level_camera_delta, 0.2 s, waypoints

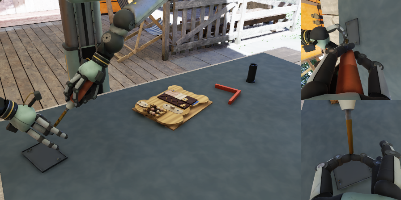R -333 541 748, 60 71 38, 53 1 -85, 0, tips 0 -8 128, 23 78 145, 0 6 130, -23 78 145. L -253 456 796, -54 77 -35, 65 64 41, 27, tips 0 15 144, 23 0 146, 0 -30 147, -23 -1 146. Base. Camera 644, 0 50 87, 100 0 0

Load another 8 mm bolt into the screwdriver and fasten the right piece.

R503499500500499500500t500504498i500500500m500495498r500500500 L494504500500500500485t500483492i500500500m500527491r500501500 B500500500
